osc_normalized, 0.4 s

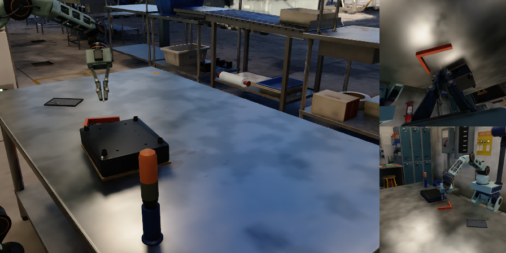R 601 13 115, -23 -55 -80, 91 -41 3, 6. Base. Camera 83 -1257 532, 55 74 -38, 80 -59 -1

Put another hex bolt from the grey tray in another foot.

[0.083, -0.485, 0.061, -0.494, 0.124, 0.445, 1.00, 0.000, 0.000, 0.000]
